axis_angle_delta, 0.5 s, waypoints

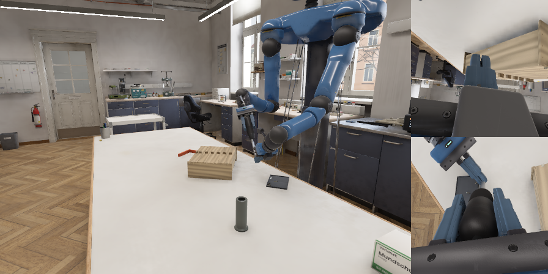R 450 -75 259, 40 59 -70, 64 -73 -25, 37. L 500 21 115, -26 -66 -70, 91 -41 6, 1. Base. Camera 1428 722 501, -63 -74 -23, -76 65 -2

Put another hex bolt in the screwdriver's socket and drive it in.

right position: 0.0 -0.1 0.3; rotation: 0.86 -0.46 0.23 0.2; gripper: 2.8
left position: 0.0 0.0 0.1; rotation: -0.95 0.31 -0.08 0.2; gripper: 0.0
